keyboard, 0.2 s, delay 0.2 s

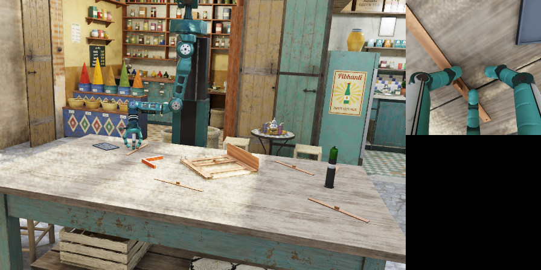R -400 585 2067, -1 100 1, -26 -1 97, 43, tips 0 -30 153, 26 15 153, -26 15 153. Base. Camera 605, 1 23 97, 100 -5 0

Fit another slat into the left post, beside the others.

> d1
